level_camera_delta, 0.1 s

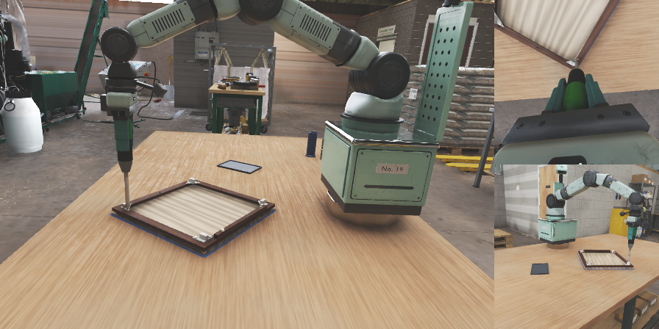R -282 204 790, 0 100 0, 12 0 -99, 35. Camera 396, 2 29 96, 100 -5 0

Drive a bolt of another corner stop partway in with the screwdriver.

R506486512500500500490
